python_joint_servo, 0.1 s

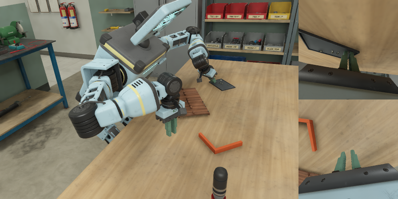R joints 127 70 -79 123 -82 100 78, 429 -330 107, 0 0 -100, -42 -91 0, 17. L joints 138 67 -119 137 52 -101 -48, 431 394 19, 31 54 -78, -87 49 0, 6. Torso joints 271. Base. Camera 734 -1055 674, -42 78 -47, 90 44 -7
right.servo_j([2.224, 1.225, -1.384, 2.149, -1.439, 1.747, 1.370])
right.gripper.move(0.017)
left.servo_j([2.408, 1.173, -2.070, 2.394, 0.907, -1.757, -0.843])
left.gripper.move(0.006)
torso.move(0.271)
base.move(0.000, 0.000, 0.000)

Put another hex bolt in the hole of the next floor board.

right.servo_j([2.224, 1.226, -1.383, 2.151, -1.439, 1.747, 1.370])
left.servo_j([2.432, 1.185, -2.048, 2.404, 0.939, -1.772, -0.864])
left.gripper.move(0.000)
